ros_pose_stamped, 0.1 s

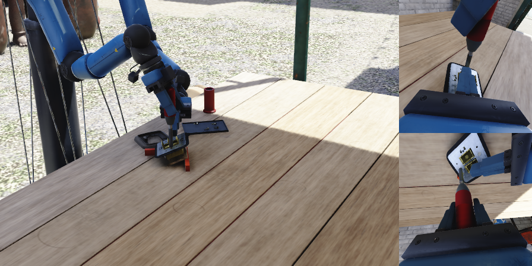R 648 -260 183, 48 8 -87, -16 99 0, 38. L 615 -225 94, 44 -80 -40, -87 -48 0, 0. Base. Camera 1512 -1474 740, -50 77 -39, 84 53 -2
right_pose: {position: {x: 0.6484, y: -0.2603, z: 0.1831}, orientation: {x: -0.080, y: 0.964, z: 0.019, w: 0.253}}
right_gripper: {position: 0.0378}
left_pose: {position: {x: 0.6151, y: -0.2254, z: 0.0943}, orientation: {x: 0.721, y: -0.424, z: 0.472, w: 0.279}}
left_gripper: {position: 0.0000}
base: {forward: 0.0000, left: 0.0000, turn_left: 0.000}

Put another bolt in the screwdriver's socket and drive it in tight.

right_pose: {position: {x: 0.6483, y: -0.2604, z: 0.1821}, orientation: {x: -0.080, y: 0.964, z: 0.018, w: 0.253}}
right_gripper: {position: 0.0280}
left_pose: {position: {x: 0.6135, y: -0.2267, z: 0.0891}, orientation: {x: 0.725, y: -0.425, z: 0.466, w: 0.277}}
base: {forward: 0.0001, left: 0.0001, turn_left: 0.000}
